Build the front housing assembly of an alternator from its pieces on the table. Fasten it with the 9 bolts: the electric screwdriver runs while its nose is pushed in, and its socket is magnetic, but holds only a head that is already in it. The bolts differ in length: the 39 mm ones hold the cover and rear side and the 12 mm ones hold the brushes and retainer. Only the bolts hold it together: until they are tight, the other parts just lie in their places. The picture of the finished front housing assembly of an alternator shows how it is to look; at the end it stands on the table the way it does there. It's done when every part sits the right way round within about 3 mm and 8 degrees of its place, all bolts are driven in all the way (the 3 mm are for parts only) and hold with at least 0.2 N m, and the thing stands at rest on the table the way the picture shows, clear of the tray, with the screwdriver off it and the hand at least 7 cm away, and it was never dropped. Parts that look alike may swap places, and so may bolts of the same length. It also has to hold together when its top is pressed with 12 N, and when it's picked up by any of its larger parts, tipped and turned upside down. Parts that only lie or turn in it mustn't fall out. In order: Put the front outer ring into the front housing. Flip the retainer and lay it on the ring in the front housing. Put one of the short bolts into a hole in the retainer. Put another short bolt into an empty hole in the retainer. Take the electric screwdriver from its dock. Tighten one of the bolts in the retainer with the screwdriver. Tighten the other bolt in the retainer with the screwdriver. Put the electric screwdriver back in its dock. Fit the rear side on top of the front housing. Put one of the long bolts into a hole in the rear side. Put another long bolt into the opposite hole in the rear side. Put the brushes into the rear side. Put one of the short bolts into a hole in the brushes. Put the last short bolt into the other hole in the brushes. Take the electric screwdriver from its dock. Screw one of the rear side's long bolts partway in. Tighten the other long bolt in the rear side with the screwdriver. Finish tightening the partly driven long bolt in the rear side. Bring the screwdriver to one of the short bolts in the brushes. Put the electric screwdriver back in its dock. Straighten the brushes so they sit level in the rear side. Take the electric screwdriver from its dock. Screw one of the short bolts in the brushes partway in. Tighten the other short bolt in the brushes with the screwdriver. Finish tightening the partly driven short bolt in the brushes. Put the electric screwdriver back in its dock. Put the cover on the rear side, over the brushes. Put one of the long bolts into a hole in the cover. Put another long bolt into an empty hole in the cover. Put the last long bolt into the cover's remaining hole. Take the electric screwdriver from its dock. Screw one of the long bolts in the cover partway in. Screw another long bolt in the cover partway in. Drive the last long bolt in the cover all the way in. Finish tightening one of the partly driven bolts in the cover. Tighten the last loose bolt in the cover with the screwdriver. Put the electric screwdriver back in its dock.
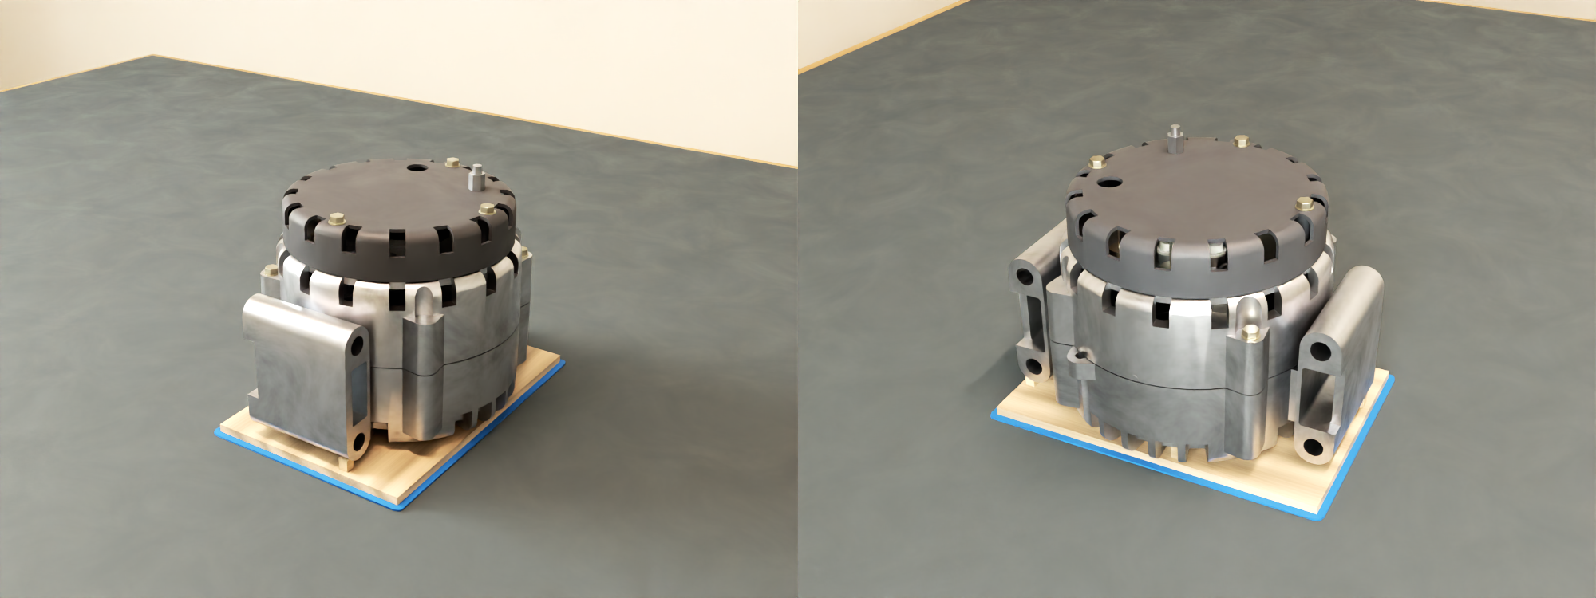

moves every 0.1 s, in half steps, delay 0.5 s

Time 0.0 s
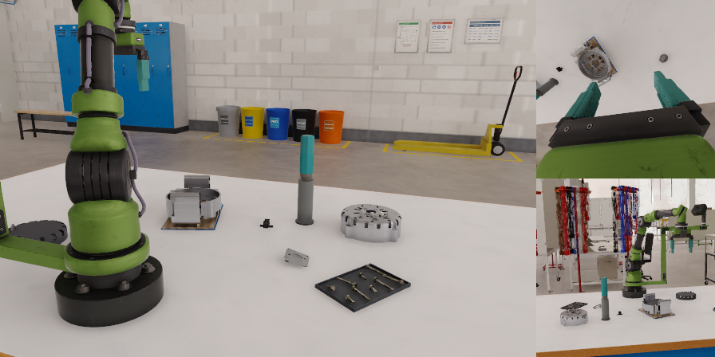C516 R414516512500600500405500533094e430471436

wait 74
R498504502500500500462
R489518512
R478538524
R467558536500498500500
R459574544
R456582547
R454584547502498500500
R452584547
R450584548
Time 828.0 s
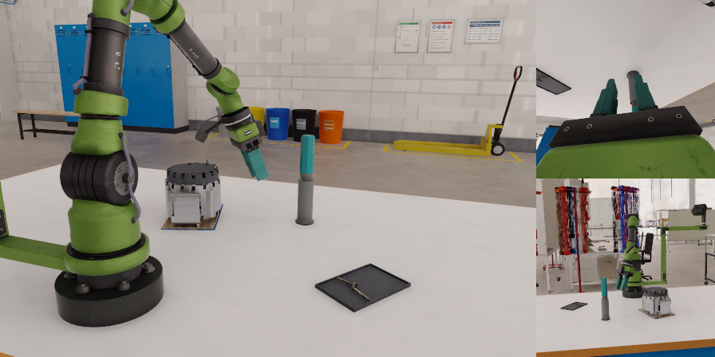C516 R499564484534593511463502593032e444467423

R533518452490464508500
R534518450490464508500
R534518450490464508500
R534518448488464508500
R534516448488464506500
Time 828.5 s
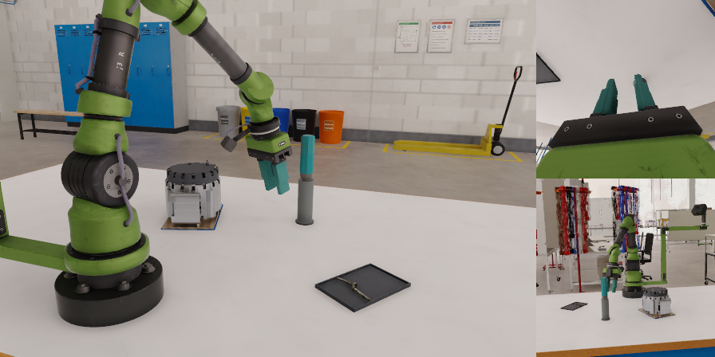C516 R509569472520597515434502575032e449468423

R532516448488466506500
R530516447488466506500
R529516445487464503500
R527516445487464501500
R527516447487464501500
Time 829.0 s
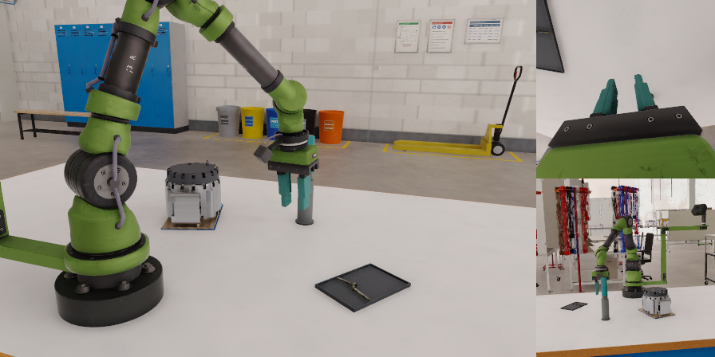C516 R518574458508599510413502549032e458470424

R528518449487466501500
R529518447487466501500
R529516443485466501500
R529514443486466499500
R527514445488464497500
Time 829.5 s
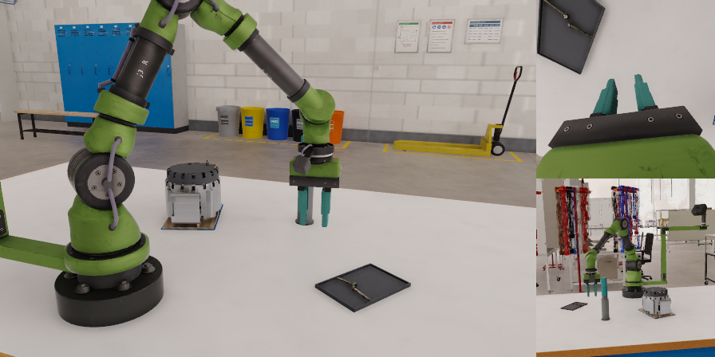C516 R527578444502600500402502518032e467474424

R525514444488464497500
R525514444486466497500
R525514446487468495500
R524514450489470495500
R517510461493476496500
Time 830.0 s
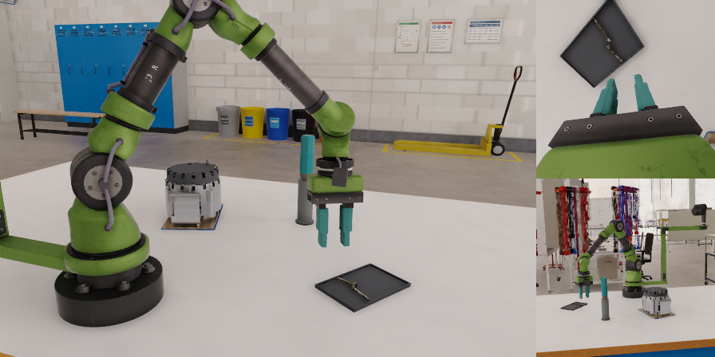C516 R535583429502599489401501485032e474477424

R511506472495484497500
R506504485497492497500
hold
hold
hold
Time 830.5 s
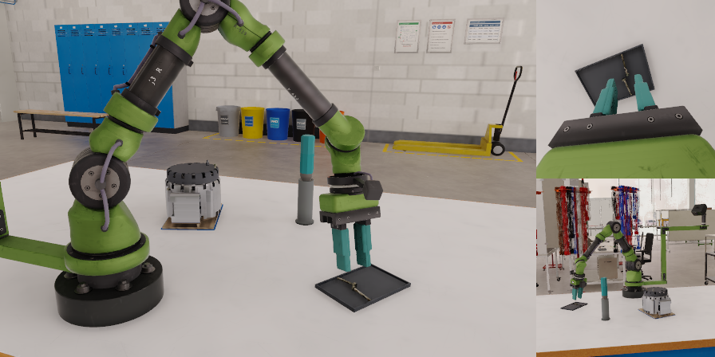C516 R541587414511597479411500454032e478479421

hold
hold
hold
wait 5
R500506500500500500482
R500522500
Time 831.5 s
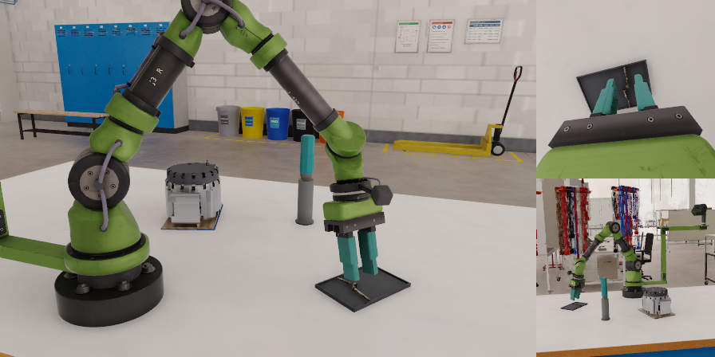C516 R543588410514597478415500448032e478479420

R498534500
R498534500
R500524500
R500516500
R500510500
hold
R500502500500500500486
hold
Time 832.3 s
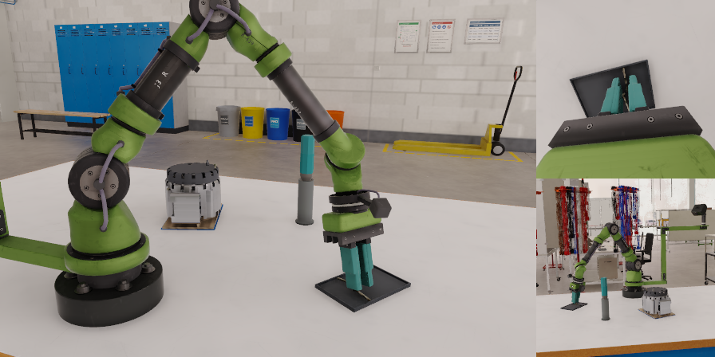C516 R543593410514597478415500448014e482481421

hold
hold
hold
hold
hold
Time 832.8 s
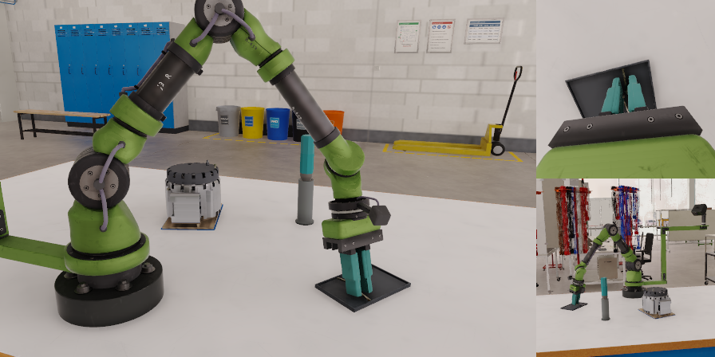C516 R543596410514597478415500448015e483482422

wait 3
R498498502
R489484502
R483478504
R476490507
R475506509
R487512505
R498512502
R500510500
